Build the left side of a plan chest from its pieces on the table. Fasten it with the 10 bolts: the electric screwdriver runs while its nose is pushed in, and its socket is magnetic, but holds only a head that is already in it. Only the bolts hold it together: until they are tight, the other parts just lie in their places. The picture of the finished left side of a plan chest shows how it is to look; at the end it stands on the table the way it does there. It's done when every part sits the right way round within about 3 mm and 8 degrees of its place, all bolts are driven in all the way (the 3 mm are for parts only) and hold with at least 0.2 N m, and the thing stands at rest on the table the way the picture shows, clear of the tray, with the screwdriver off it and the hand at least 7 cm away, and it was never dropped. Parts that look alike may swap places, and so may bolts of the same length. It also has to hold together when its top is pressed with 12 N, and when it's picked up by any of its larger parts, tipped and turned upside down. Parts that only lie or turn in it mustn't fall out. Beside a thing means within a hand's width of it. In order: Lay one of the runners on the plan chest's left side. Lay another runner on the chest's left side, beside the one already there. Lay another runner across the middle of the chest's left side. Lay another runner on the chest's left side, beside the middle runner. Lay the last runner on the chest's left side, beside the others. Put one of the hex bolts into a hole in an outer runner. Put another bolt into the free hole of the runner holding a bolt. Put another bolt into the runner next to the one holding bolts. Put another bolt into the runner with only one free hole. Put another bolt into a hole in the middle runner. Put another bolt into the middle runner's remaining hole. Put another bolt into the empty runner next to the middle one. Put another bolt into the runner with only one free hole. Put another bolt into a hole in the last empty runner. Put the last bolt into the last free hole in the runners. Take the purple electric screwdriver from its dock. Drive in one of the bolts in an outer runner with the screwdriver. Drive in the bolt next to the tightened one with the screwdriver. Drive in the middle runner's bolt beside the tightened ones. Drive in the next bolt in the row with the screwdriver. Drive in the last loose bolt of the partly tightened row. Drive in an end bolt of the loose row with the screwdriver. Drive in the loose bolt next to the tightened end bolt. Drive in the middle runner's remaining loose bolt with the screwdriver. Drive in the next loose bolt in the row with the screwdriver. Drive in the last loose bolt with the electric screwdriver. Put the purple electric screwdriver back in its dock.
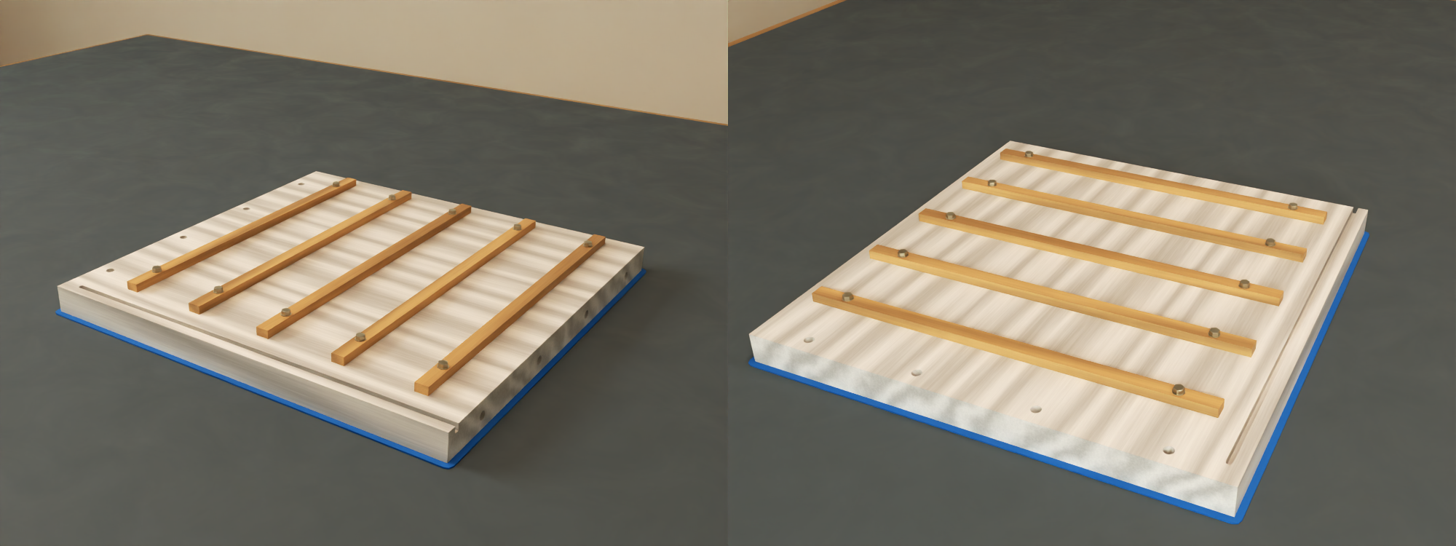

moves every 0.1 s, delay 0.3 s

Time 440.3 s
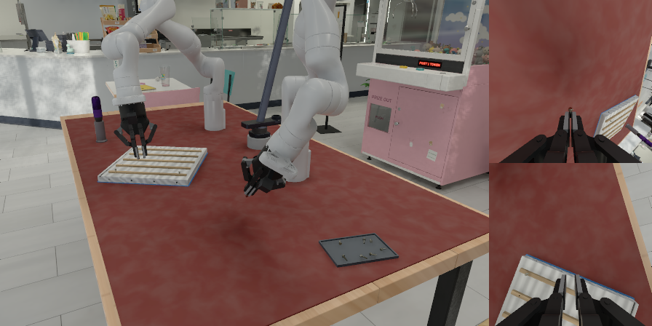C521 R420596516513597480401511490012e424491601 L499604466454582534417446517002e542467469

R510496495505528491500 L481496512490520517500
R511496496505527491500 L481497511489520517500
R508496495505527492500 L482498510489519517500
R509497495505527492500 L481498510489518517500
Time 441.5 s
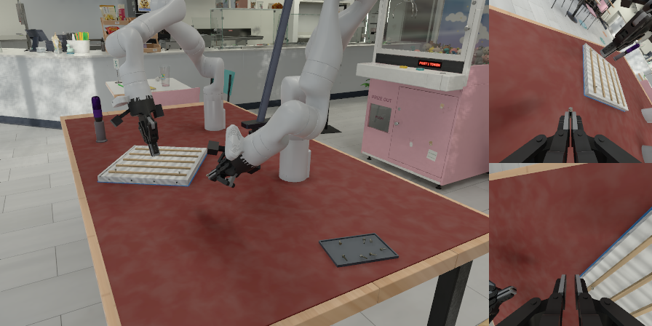C521 R437590509526594479466529589012e434492597 L475599482435559547513447584002e560482456

R508497495507525491500 L481497510486514519500
R509496495507526491500 L480497512485513519500
R511497496508526491500e518502494 L478497513485512520500
R511497496509527490500e525504491 L474497515487511518500
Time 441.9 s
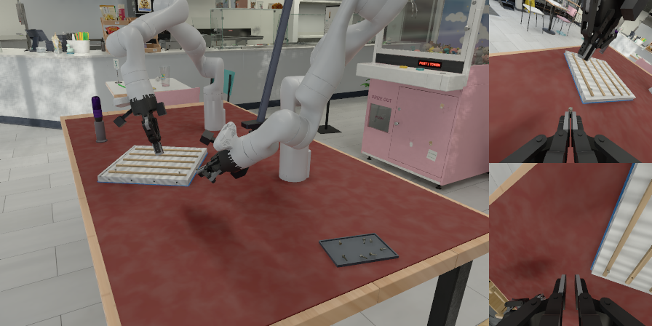C521 R442588505530593478506521598012e436493595 L467598487430550551543472586002e567492449

R511497494509527490500e527506489 L472497516491508513500
R512498493508525491500e524508490 L474498516495504507500
R517499491506519493500 L482500511498501503500
R518502491504512495500 L490501507
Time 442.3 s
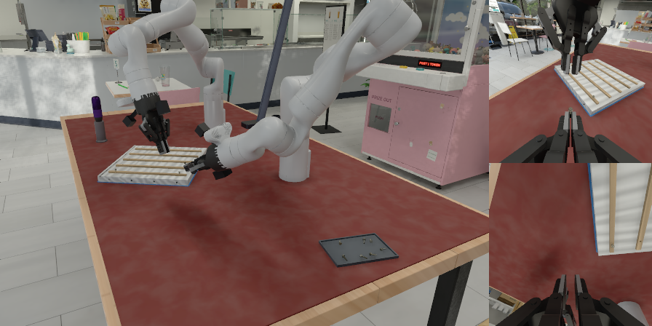C521 R446586501534591476546506588012e445494592 L457597493427542554560501580002e569505442

R513506493502506498500
R506507496
hold
hold
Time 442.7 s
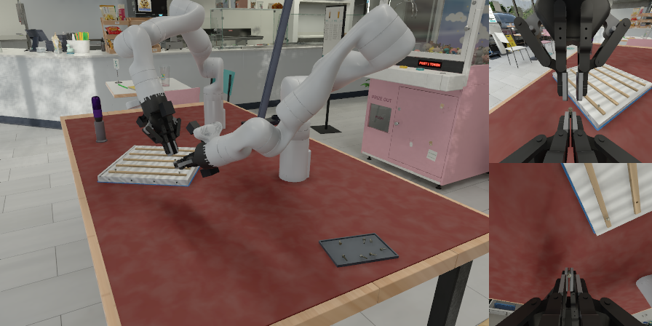C521 R452586497536590475563496577012e451497589 L452597497427540554561504579002e567509439

R500500500
L500500500
hold
hold
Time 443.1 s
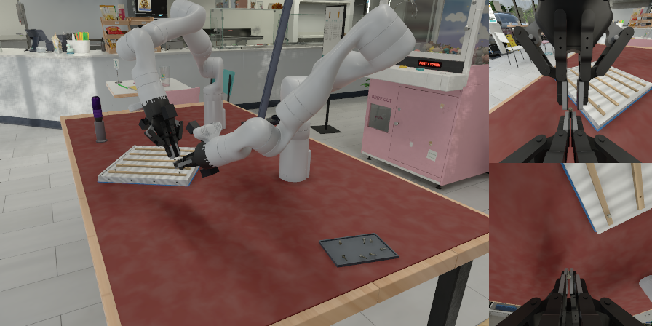C521 R453587497536590475563496577012e451497589 L452597496426541554561504579002e567509439

hold
hold
hold
hold
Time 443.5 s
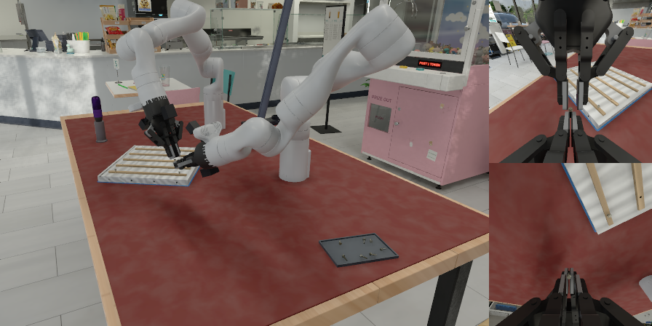C521 R453587497536590475563496577012e451497589 L452597496426541554561504579002e567509439

hold
hold
hold
hold
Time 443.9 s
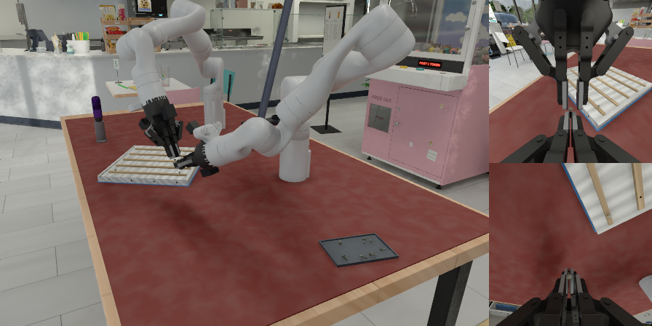C521 R453587497536590475563496577012e451497589 L452597496426541554561504579002e567509439

hold
hold
hold
hold
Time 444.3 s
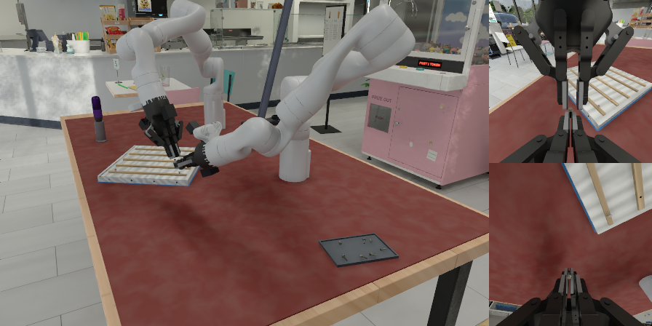C521 R453587497536590475563496577012e451497589 L452597496426541554561504579002e567509439

hold
hold
hold
hold
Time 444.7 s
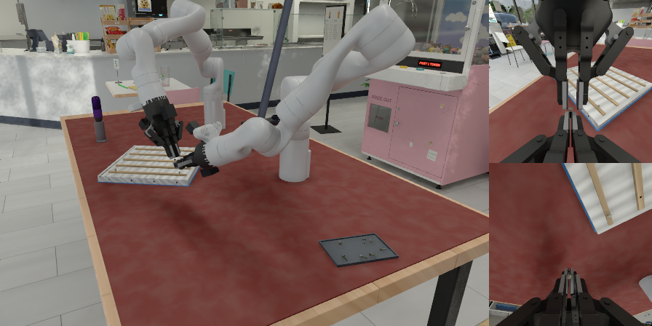C521 R453587497536590475563496577012e451497589 L452597496426541554561504579002e567509439

hold
hold
hold
hold
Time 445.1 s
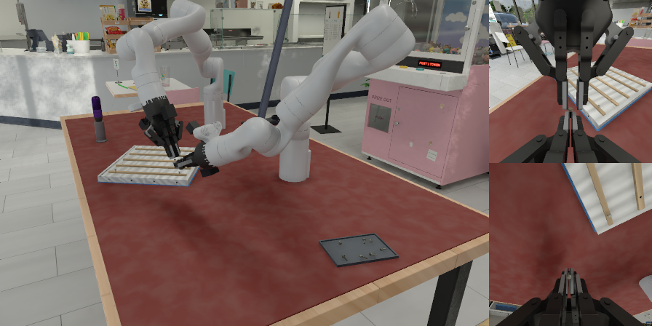C521 R453587497536590475563496577012e451497589 L452597496426541554561504579002e567509439

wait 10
R500500499
R501500498
R502501497
R502502497
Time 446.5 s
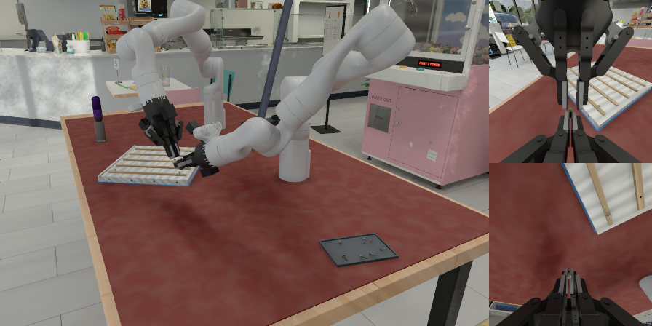C521 R453587496536590475563496577012e451498589 L452597496426541554561504579002e567509439

R502503497
R502503498
R501503499
R501503499
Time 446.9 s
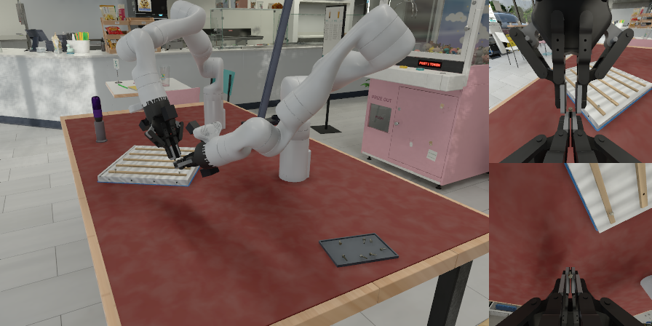C521 R454588495536590475563496577012e451499588 L452597496426541554561504579002e567509439

hold
R501501500500500500488
R501501500
hold
